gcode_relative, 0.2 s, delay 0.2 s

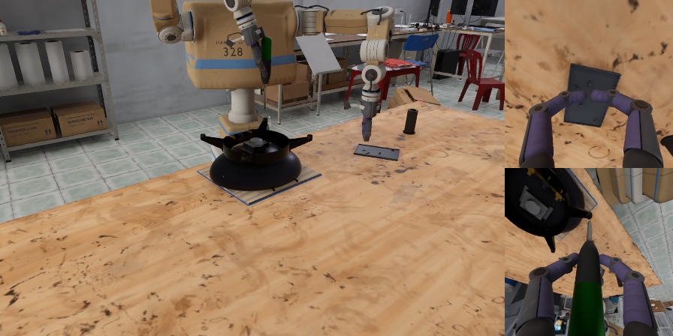R 327 -13 289, 15 33 -93, -91 42 0, 26, tips 0 -22 146, 0 21 146. L 433 328 46, 0 0 -100, -90 44 0, 5, tips 0 11 130, 0 -10 130. Base. Camera 1518 -424 542, -86 26 -43, 30 96 0

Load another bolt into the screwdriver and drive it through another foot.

T1 G91 G1 X1.2 Y0.8 Z-9.8 A0.0 B0.0 C0.0 S11.6
